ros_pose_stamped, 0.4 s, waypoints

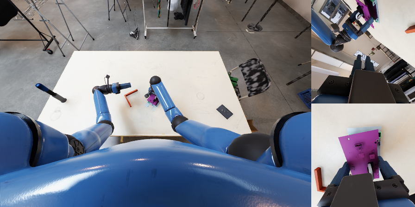R 547 4 51, 6 1 -100, -57 -82 -4, 85. L 577 203 175, 31 -95 -9, 79 31 -54, 14. Base. Head 0 63. Camera 94 0 821, 45 0 -89, 0 -100 0
right_pose: {position: {x: 0.5465, y: 0.0037, z: 0.0506}, orientation: {x: -0.954, y: 0.299, z: -0.028, w: 0.014}}
right_gripper: {position: 0.0845}
left_pose: {position: {x: 0.5771, y: 0.2026, z: 0.1746}, orientation: {x: 0.248, y: 0.695, z: -0.534, w: 0.413}}
left_gripper: {position: 0.0141}
base: {forward: 0.0000, left: 0.0000, turn_left: 0.000}
head: {pan: 0.000, tilt: 1.104}

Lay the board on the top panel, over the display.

right_pose: {position: {x: 0.5430, y: -0.0042, z: 0.0395}, orientation: {x: -0.947, y: 0.322, z: 0.000, w: -0.001}}
right_gripper: {position: 0.0746}
left_pose: {position: {x: 0.5767, y: 0.2026, z: 0.1747}, orientation: {x: 0.248, y: 0.695, z: -0.534, w: 0.413}}
base: {forward: -0.0001, left: 0.0000, turn_left: 0.000}
head: {pan: 0.002, tilt: 1.104}
